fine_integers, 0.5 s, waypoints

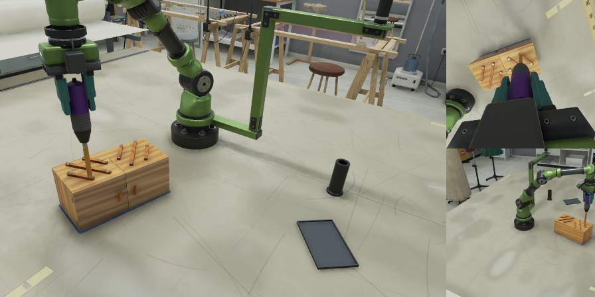R 481 47 1060, 1 2 -100, 91 -41 0, 37. Camera 879 607 1348, -75 -42 -51, -52 85 6
48144,4662,106015,-26280,-17010,-325,3680

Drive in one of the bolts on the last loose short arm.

47986,4563,106016,-22655,-21563,-340,2683
